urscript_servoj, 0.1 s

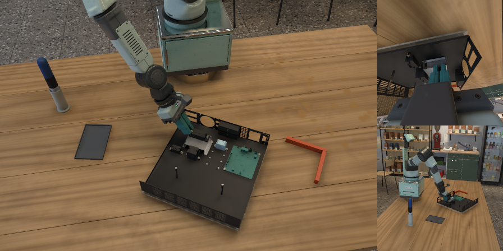R joints 56 59 35 129 17 0 69, 372 -82 63, 26 42 -87, -85 53 1, 6. Camera 1050 -164 892, -64 8 -76, 15 99 -2
servoj([0.9799, 1.0344, 0.6100, 2.2468, 0.3032, -0.0079, 1.2076])
rq_move(238)

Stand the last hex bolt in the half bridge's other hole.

servoj([0.9773, 1.0403, 0.6078, 2.2416, 0.3025, -0.0091, 1.2063])
rq_move(236)
